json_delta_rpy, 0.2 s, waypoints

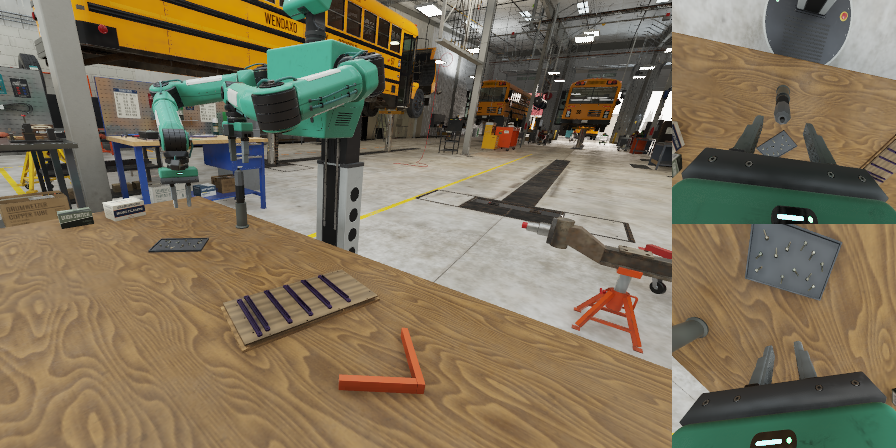R 512 -178 864, 0 0 -100, 96 -28 0, 30. L 339 -87 1013, 0 0 -100, -1 100 0, 60. Base. Camera 947 848 1155, -74 -59 -33, -64 77 4

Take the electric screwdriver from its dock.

{"right": {"position": {"x": 0.0, "y": -0.1, "z": 0.0}}, "left": {"position": {"x": 2.2, "y": -0.8, "z": -7.4}, "rotation": {"roll": -0.2, "pitch": 0.0, "yaw": 7.2}}, "base": {"forward": 0.0, "left": -0.2, "turn_left": 0.0}}
